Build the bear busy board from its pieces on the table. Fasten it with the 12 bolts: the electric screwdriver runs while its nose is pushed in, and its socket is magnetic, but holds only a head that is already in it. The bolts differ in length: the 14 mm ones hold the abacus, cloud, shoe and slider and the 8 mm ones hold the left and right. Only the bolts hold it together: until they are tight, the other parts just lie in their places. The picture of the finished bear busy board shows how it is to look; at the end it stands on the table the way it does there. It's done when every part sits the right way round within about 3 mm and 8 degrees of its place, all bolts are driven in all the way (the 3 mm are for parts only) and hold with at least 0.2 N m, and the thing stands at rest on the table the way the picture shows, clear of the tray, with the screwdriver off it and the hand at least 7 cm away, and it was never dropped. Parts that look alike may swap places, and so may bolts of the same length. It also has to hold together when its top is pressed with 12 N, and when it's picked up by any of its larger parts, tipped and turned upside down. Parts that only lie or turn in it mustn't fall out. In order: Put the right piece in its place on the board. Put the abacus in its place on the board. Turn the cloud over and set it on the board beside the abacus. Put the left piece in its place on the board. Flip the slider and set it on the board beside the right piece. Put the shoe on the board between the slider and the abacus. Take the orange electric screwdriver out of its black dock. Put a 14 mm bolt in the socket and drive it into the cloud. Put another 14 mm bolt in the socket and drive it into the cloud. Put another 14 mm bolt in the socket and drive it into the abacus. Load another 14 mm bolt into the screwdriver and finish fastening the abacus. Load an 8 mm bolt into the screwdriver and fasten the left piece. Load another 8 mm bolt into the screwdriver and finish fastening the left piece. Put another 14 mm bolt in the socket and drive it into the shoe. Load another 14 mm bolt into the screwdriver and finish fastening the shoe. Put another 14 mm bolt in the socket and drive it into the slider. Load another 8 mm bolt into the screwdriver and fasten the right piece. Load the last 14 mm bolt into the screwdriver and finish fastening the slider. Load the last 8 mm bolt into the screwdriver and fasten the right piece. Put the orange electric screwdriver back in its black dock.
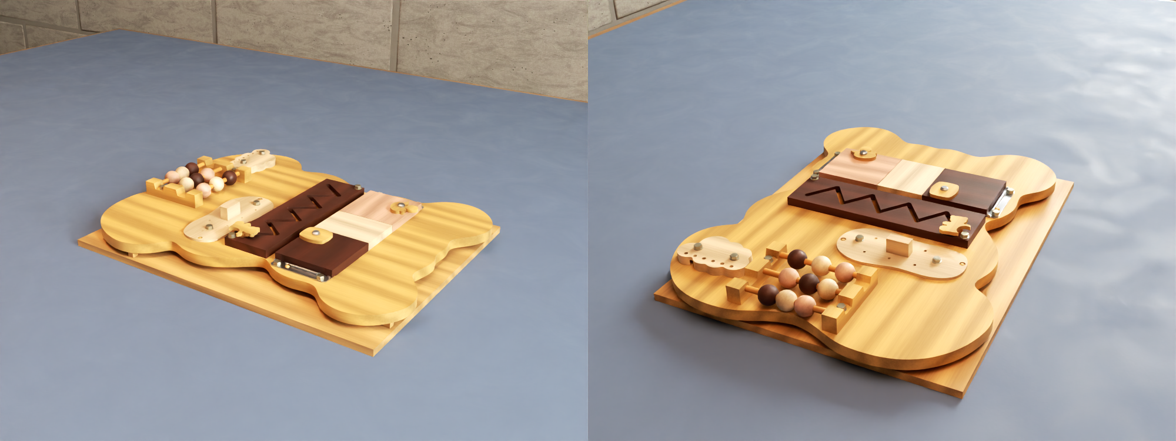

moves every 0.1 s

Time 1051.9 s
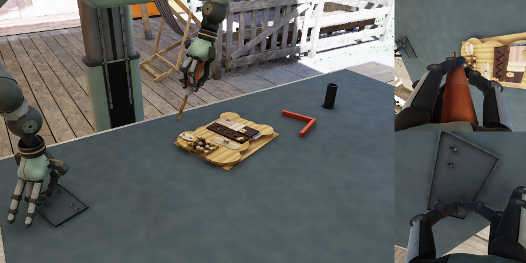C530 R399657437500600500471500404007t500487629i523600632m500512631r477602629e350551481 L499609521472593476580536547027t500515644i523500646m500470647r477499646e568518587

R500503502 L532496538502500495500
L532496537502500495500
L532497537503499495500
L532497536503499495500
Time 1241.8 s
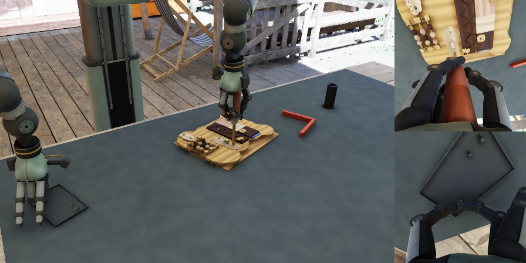C530 R396657437500600498509498400008t500487629i523603629m500512630r477602629e348547481 L532625501509600503585490552027t500515644i523500646m500470647r477499646e553524560

R498508499499503500500
R499510499 L500503502
R500510500 L500504502
R501509501
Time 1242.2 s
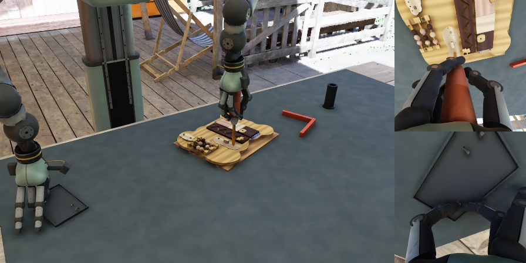C530 R396661436500600497507497400006t500487628i523603629m500511629r477602629e350549481 L532626501510599503585490552027t500515644i523500646m500470647r477499646e553525560

R500509502
R499507502m500502502
Rm500500501
R499506502501500500500t500501501i500497502m500497500r500496503 L499504501
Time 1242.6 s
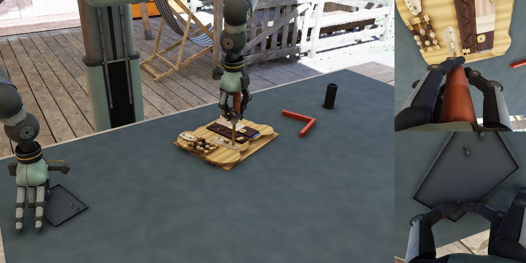C530 R396661436500600497507497400005t500488627i523603629m500511628r477602629e350549481 L532626501509600503585491552027t500515644i523500646m500470647r477499646e553525560

Ri500493506m500496499r500494505
Rr500494505
Rt500501501i500494505r500494505
Rt500501501i500494505m500497500r500494505 L500504501
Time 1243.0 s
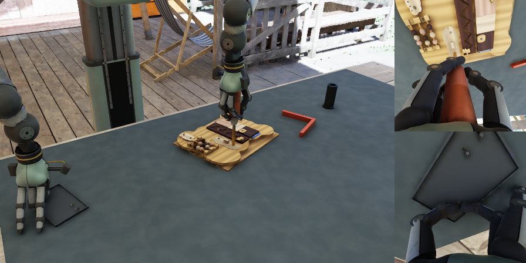C530 R396661436500600497507497400002t500489626i523597634m500509627r477596634e350549481 L532626501509600503585490552027t500515644i523500646m500470647r477499646e553525560

Ri500494505r500493505
Rt500501501i500493505
R499506503r500493504
Rt500501501m500497500r500493504
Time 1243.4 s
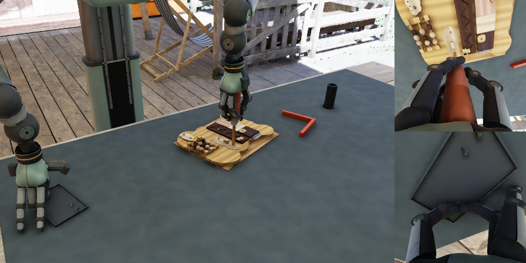C530 R396661436501600496506496400000t500490626i523593637m500507627r477594636e349549481 L532626501509600503585490552027t500515644i523500646m500470647r477499646e553525559

Rt500501501r500493504
Rr500493504 L499504502
Rt500502501
Rm500497499r500493504
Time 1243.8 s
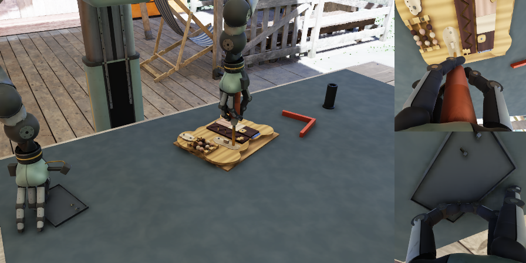C530 R396661436501600495506495400000t500490626i523592638m500506628r477592637e349549481 L532626501509600503585490552027t500515644i523500646m500470647r477499646e553525559

hold
Re504527514
L500504501
Rt500502500
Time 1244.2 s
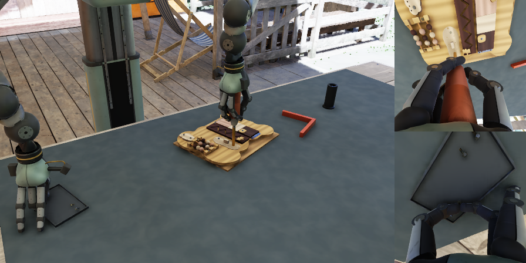C530 R396661436501600495506495400000t500491627i523592638m500507628r477591638e348555485 L532626501509600503585490552027t500515644i523500646m500470647r477499646e553525560

R498505505
R498502505
R497498505
R498495505m500496499
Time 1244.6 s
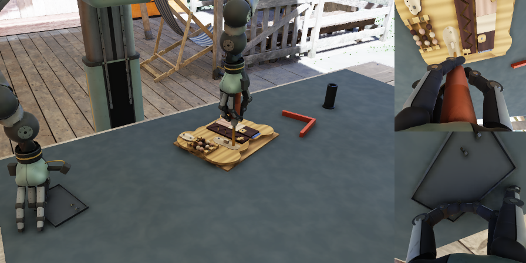C530 R396660436500600496507496400000t500491627i523591638m500507629r477590638e348555485 L532627501509600503585490551027t500515644i523500646m500470647r477499646e553525560

R499490504t500502499r500494503
R500485502m500496498r500495503
R500487501t500503499m500496498r500496503 L500504503
R501494501r500497502
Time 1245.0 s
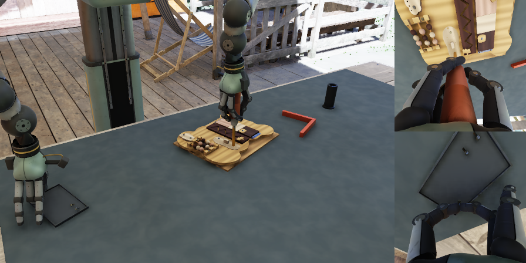C530 R395656437500600497507497400000t500491627i523587642m500506629r477584642e346553485 L532627501509599503585490551027t500515644i523500646m500470647r477499646e553525560

Rr500495503
Rm500495498r500495503 Li500501499
R500499501
L500504502
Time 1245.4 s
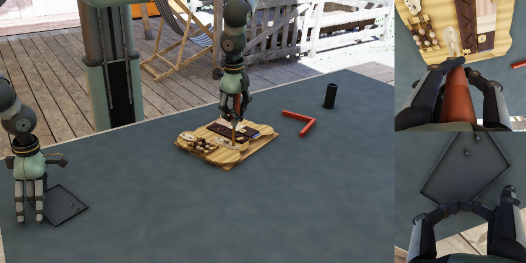C530 R395656437500600498507498400000t500491628i523586642m500506630r477579645e347553485 L532627501509600503585490552027t500515644i523501646m500470647r477499645e553525560

Rt500504498m500495497 Li500499500
Rr500499500
hold
hold
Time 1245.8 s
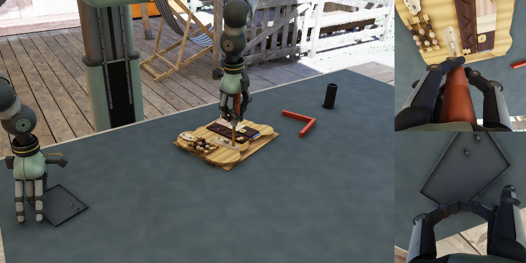C530 R395656437500600498507498400000t500492628i523586642m500506630r477577645e347553485 L532627501509600503585490552027t500515644i523500646m500470646r477499645e553525560

hold
hold
hold
hold
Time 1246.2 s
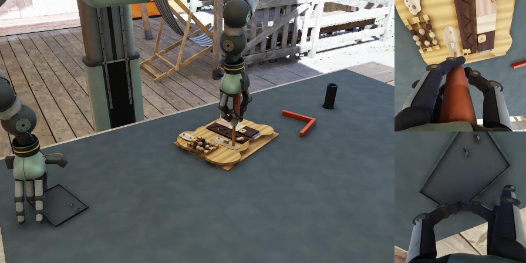C530 R395656437500600498507498400000t500492628i523586642m500506630r477577645e347553485 L532627501509600503585490551027t500515644i523500646m500470646r477499645e553525560

hold
hold
hold
hold
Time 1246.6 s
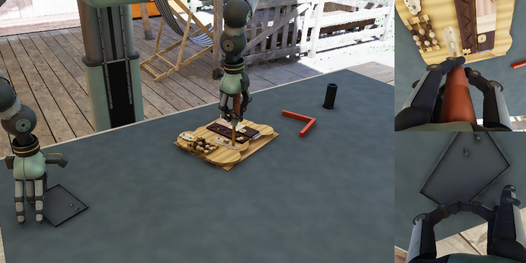C530 R395656437500600498507498400000t500492628i523586642m500506630r477577645e347553485 L532627501509600503585490551027t500515644i523500646m500470646r477499645e553525560

hold
hold
hold
hold
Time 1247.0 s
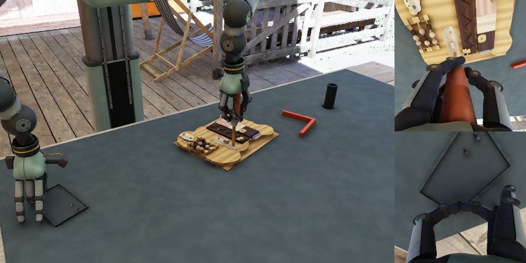C530 R395656437500600498507498400000t500492628i523586642m500506630r477577645e347553485 L532627501509600503585490551027t500515644i523500646m500470646r477499645e553525560

hold
hold
hold
hold
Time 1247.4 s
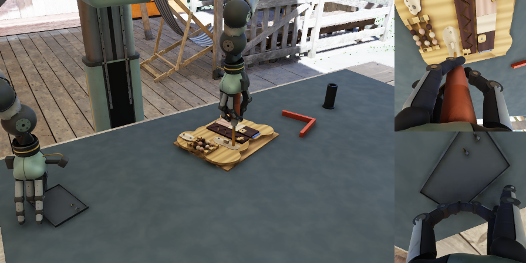C530 R395656437500600498507498400000t500492628i523586642m500506630r477577645e347553485 L532627501509600503585490551027t500515644i523500646m500470646r477499645e553525560

hold
hold
hold
hold
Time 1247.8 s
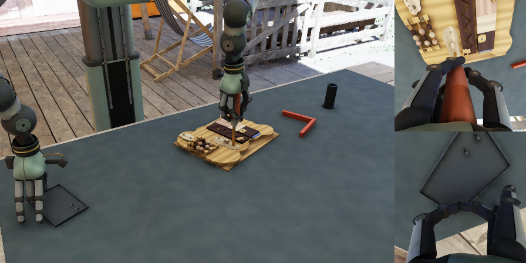C530 R395656437500600498507498400000t500492628i523586642m500506630r477577645e347553485 L532627501509600503585490551027t500515644i523500646m500470646r477499645e553525560

hold
hold
hold
hold
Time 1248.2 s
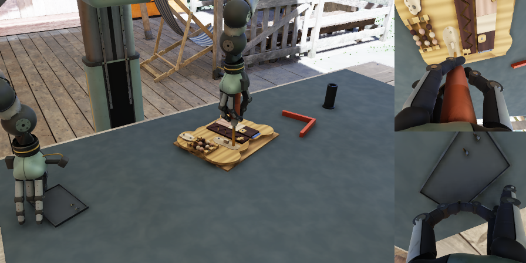C530 R395656437500600498507498400000t500492628i523587642m500506630r477577645e347553485 L532627501509600503585490551027t500515644i523500646m500470646r477499645e553525560

hold
hold
hold
hold
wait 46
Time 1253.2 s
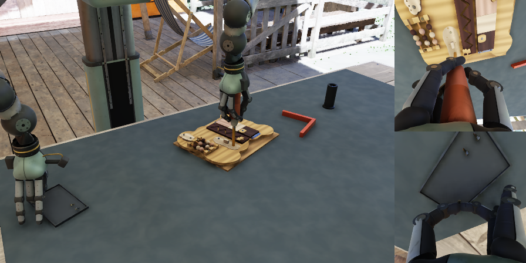C530 R395656437500600498507498400000t500492628i523587641m500506630r477577645e347553485 L532627501509600503585490551027t500515644i523500646m500470646r477499645e553525560

R500491501 L500500503
R500479501500499499500 L500494503e500493499
R504473501502497496500 L500488503e500485497
R508473502504495493500 L500481502e501479496
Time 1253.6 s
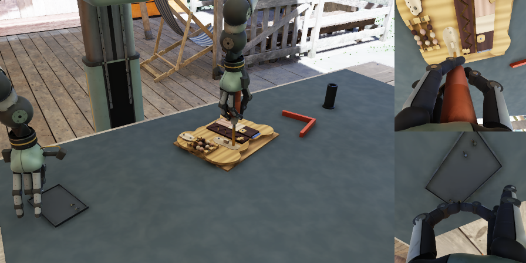C530 R396649437503600499509499400000t500492628i523587641m500506630r477577645e344549484 L532625501509600503585490552027t500515644i523500646m500470647r477499646e553522559

R514478503507492488500 L499471501e501471497
R518482504509489483500e503497496 L497463500499500501500e500464498
R522485504510487479500 L488466495498500503500e497464495
R523490507510485477500e511502493 L477478492498500506500e494477492
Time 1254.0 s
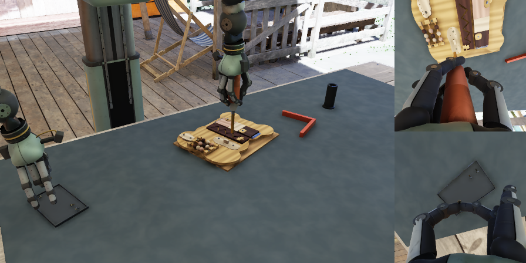C530 R404641438525596513525507403000t500492628i523587641m500506630r477577645e344547483 L529612501507600502585493551027t500515644i523500646m500470647r477499646e553508559

R524489504509486475500e516495489 L468487484496500508500
R525492505508486475500 L461495480494500509500
R523492505506488477500e527500487 L458499479494500510500
R519492506505491479500e528497487 L457498479494500510500
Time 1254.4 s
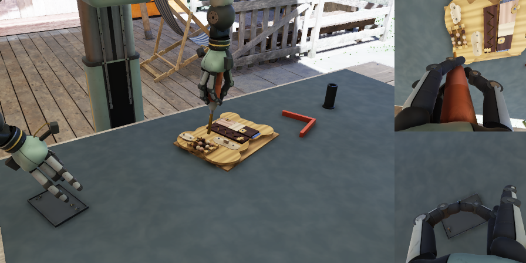C530 R415637440553579532547504412000t500492628i523587641m500506630r477577645e352546479 L512609492494600495585508551027t500515644i523500646m500470647r477499646e551508555

R511493504503495486500 L457497480494500510500
R505496503501498494500 L458496480493500510500
L458496480493500510500e490510489
Re504499498 L459496479494500510500
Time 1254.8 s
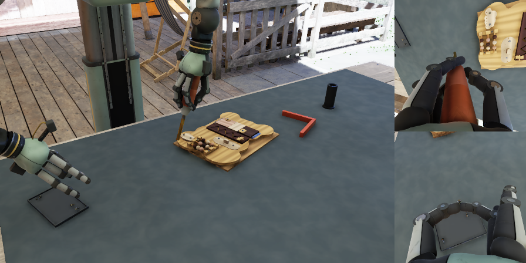C530 R418635440561570537552500414000t500492628i523587641m500506630r477577645e357545477 L493608482480597486583525550027t500515644i523500646m500470647r477499646e547512551

L459497478494500511500e488513488
L460499479494500510500
L459496477493500510500
L460499479493500510500
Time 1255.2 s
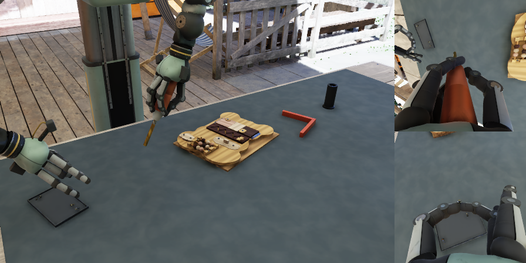C530 R418635440561570536551500414000t500492628i523587641m500506630r477577645e356545477 L474608472465591478578541547027t500515644i523500646m500470647r477499646e541518546

L459498479493500510500
L458499481494500510500e482516488
L458499481494500510500
L460498480494500510500
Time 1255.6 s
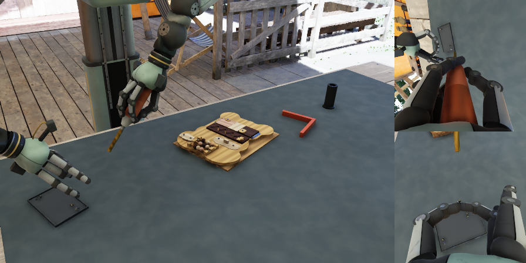C530 R418635440561570536551500414000t500492628i523587641m500506630r477577645e356546477 L455608462452583471571556543027t500515644i523500646m500470647r477499646e534526542

L465501482495500508500
L473506486496500505500
Rm500495498 L480509490
L485510493e480505490
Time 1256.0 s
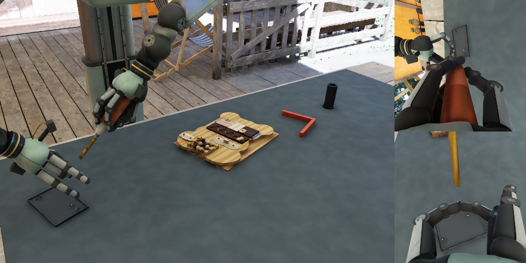C530 R418635440561570536551500414000t500492628i523587641m500506630r477577645e356546477 L442610455445577467566564540027t500515644i523500646m500470647r477499646e525532538

L491506496
hold
R500498503 L501499502
hold
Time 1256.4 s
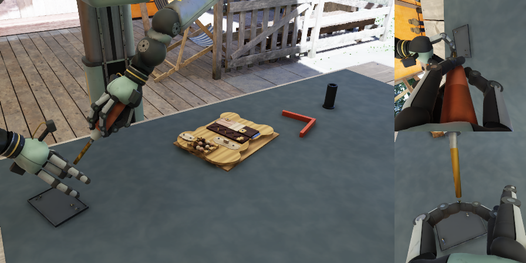C530 R418635440561570536551500414000t500492628i523587641m500506630r477577645e356546477 L440612454445577467566564540027t500515644i523500646m500470647r477499646e522533536

hold
hold
hold
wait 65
L500498501
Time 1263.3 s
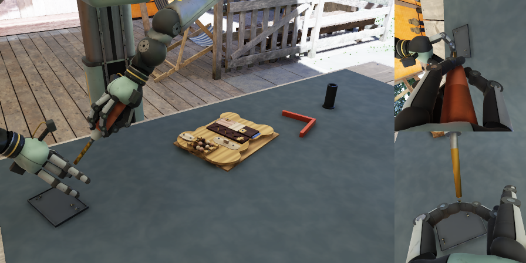C530 R418635440561570536551500414000t500492628i523587641m500506630r477577645e356546477 L440612454445577466566564540027t500515644i523500646m500470647r477499646e522533536

L499499500
L498499500
L498500501
L498500501
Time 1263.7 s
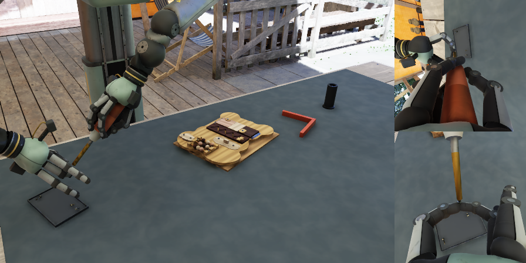C530 R418635440561570536551500414000t500492628i523587641m500506630r477577645e356546477 L439613453445577467566564540027t500515644i523500646m500470647r477499646e521533536

L499501501
L499500501
L499500501
L498501501
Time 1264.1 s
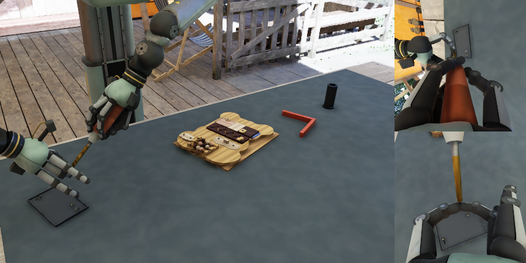C530 R418635440561570536551500414000t500492628i523587641m500506630r477577645e356546477 L438614453445577467566564540027t500515644i523500646m500470647r477499646e520534536

L497502501
L497502501
L496502500
L496502500
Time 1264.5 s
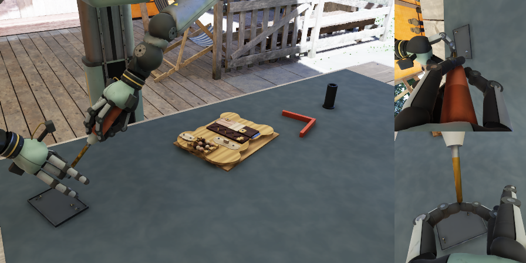C530 R418636440561571536551500414000t500492628i523587641m500506630r477577645e356546477 L437615452445577466566564540027t500515644i523500646m500470647r477499646e519534535

Li500499501
L497501502
hold
Rt500503498m500496498r500501500 L497501501
